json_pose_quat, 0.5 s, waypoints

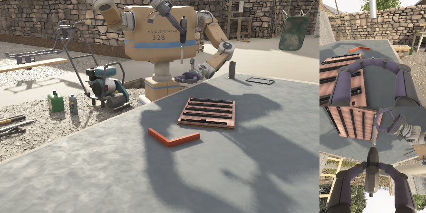R 527 -125 1097, 35 58 -74, -87 50 -2, 22, tips 0 -20 146, 0 19 145. L 532 -119 868, 64 -77 0, -77 -64 0, 0, tips 0 7 130, 0 -5 130. Base. Camera 1699 -712 1196, -87 36 -33, 38 92 0
{"right": {"position": [0.527, -0.125, 1.097], "rotation": [0.318, -0.469, 0.806, 0.173], "gripper": 0.022, "thumb": [0.000, -0.020, 0.146], "index": [0.000, 0.019, 0.145]}, "left": {"position": [0.532, -0.119, 0.868], "rotation": [0.300, 0.640, -0.303, 0.639], "gripper": 0.000, "thumb": [0.000, 0.007, 0.130], "index": [0.000, -0.005, 0.130]}, "base": [0.000, 0.000, 0.000]}

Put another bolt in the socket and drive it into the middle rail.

{"right": {"position": [0.526, -0.125, 1.098], "rotation": [0.319, -0.469, 0.805, 0.172], "gripper": 0.007, "thumb": [0.000, 0.012, 0.130], "index": [0.000, -0.026, 0.115]}, "left": {"position": [0.533, -0.121, 0.858], "rotation": [0.298, 0.641, -0.299, 0.641], "thumb": [0.000, 0.004, 0.128], "index": [0.000, 0.001, 0.127]}}
